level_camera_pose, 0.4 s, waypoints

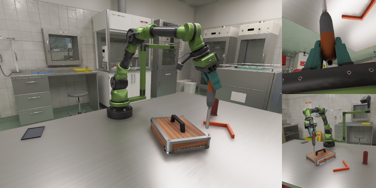R 287 108 577, 51 86 1, -3 0 100, 30. Camera 386, 0 25 97, 100 -1 0
R572527394551586501497500600030

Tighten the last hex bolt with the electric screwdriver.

R575532395551586501497500600020
